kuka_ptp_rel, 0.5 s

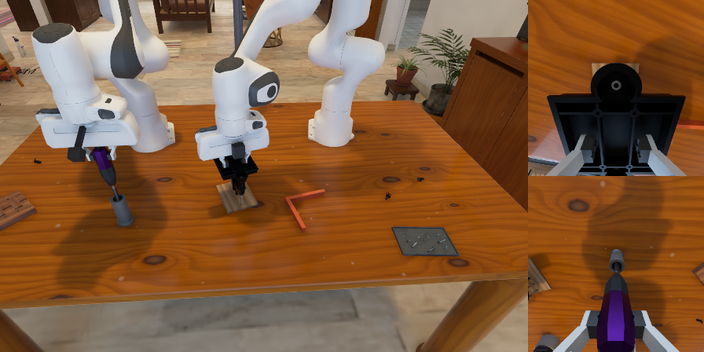R joints 3 -14 0 151 0 43 1, 476 -342 232, 0 0 -100, 2 -100 0, 32. L joints 29 12 20 137 -8 32 73, 387 -24 137, 0 0 -100, -31 95 0, 42. Camera 1118 3 669, -78 6 -63, 7 100 1

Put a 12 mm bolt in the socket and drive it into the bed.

R: PTP_REL {A1 4.12, A2 -6.60, A3 2.94, A4 -5.97, A5 0.96, A6 12.62, A7 -2.61}
R: GRIP(23.7)
L: PTP_REL {A1 -4.27, A2 -4.86, A3 -0.02, A4 2.44, A5 4.78, A6 2.61, A7 -9.87}
L: GRIP(34.9)
